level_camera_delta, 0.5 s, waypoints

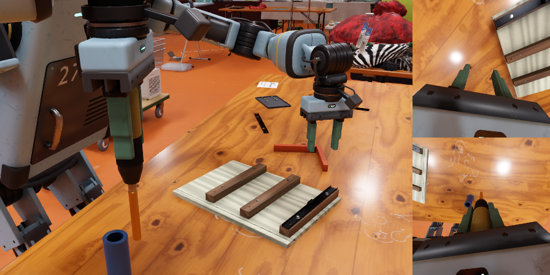R -92 174 430, 0 100 0, -10 0 -100, 32. L 276 380 893, 0 100 0, -99 0 -17, 50. Base. Camera 471, -1 37 93, 100 2 0

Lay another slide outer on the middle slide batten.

R500499500500500500468 L549511624500432500500 B500500500
